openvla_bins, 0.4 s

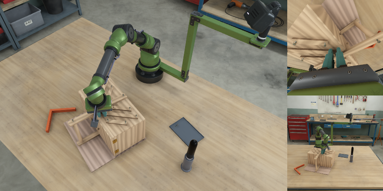R -175 74 982, -4 41 91, -99 12 -10, 13. Camera 1745, 0 -65 -76

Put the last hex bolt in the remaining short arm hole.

131 115 114 121 115 110 35
